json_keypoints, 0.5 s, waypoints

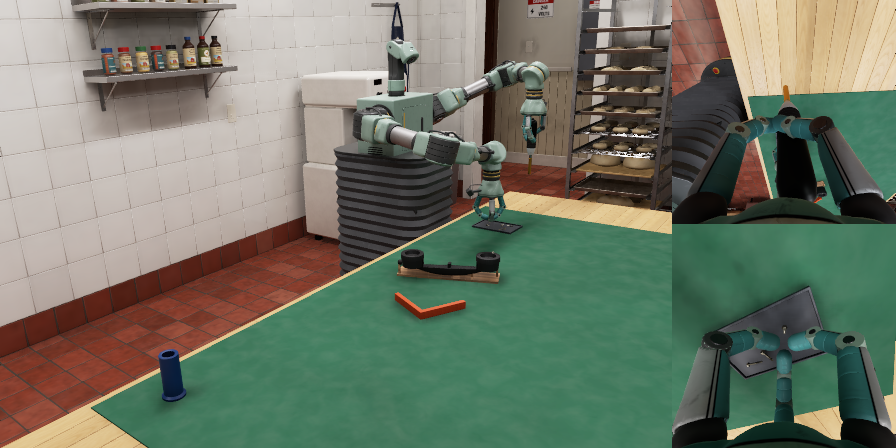R 436 -23 24, 0 -1 -100, -55 84 0, 11, tips 0 -14 133, 12 7 132, -12 7 133. L 441 305 267, 0 0 -100, 89 46 0, 27, tips 0 -7 138, -4 -16 143, -42 2 143. Base. Camera 1347 -1911 671, -63 72 -30, 76 64 -5
{"right": {"points": [436.0, -22.9, 144.5, 444.4, -36.6, 24.5, 427.1, -10.3, 24.4], "thumb": [0.0, -13.8, 132.7], "index": [11.7, 6.7, 132.4], "middle": [-11.8, 7.2, 132.8]}, "left": {"points": [441.1, 305.6, 386.9, 461.8, 316.0, 266.8, 419.7, 294.3, 267.0], "thumb": [0.0, -7.0, 138.3], "index": [-3.9, -15.7, 142.9], "middle": [-41.8, 2.4, 143.2]}, "base": [0.0, 0.0, 0.000]}

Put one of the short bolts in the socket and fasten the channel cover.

{"right": {"points": [434.7, -23.3, 122.5, 442.7, -36.2, 2.4, 424.9, -10.1, 2.6], "thumb": [0.0, -13.7, 132.7], "index": [11.9, 6.7, 132.4], "middle": [-11.8, 7.3, 132.8]}, "left": {"points": [440.9, 305.6, 387.9, 455.0, 312.4, 267.8, 426.3, 297.6, 268.0], "thumb": [0.0, -17.5, 129.3], "index": [-26.9, 15.4, 114.4], "middle": [2.6, 1.1, 127.6]}, "base": [0.0, 0.1, 0.000]}
